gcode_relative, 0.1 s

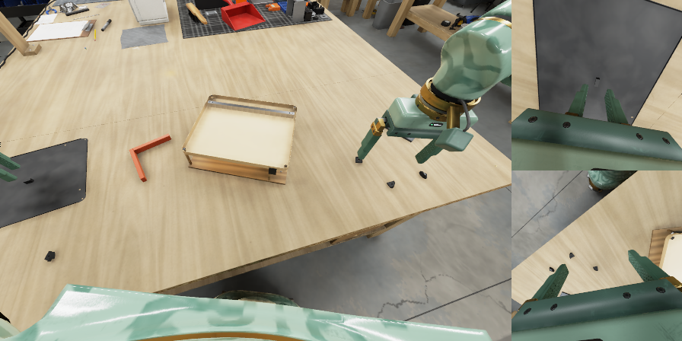R 448 -253 952, 0 0 -100, 0 100 0, 110. L 404 708 820, 0 0 -100, 87 48 0, 32. Base. Camera 170 7 1278, 54 5 -84, 9 -100 0

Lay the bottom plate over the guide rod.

T2 G91 G1 X0.1 Y0.0 Z-9.2
